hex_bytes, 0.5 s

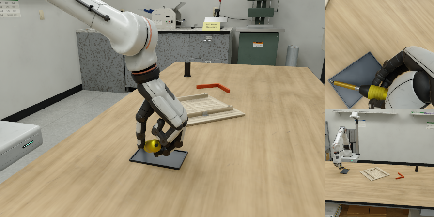R -36 338 649, -38 92 8, 93 37 4, 25, tips 21 44 176, 34 90 178, 9 89 178, -15 61 79, -31 59 72. Base. Camera 1167, 0 34 94, 100 1 0

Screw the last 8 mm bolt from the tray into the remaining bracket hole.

7F17BB8207E082C897ED6800800800800800800800800800800800800800800800800800800
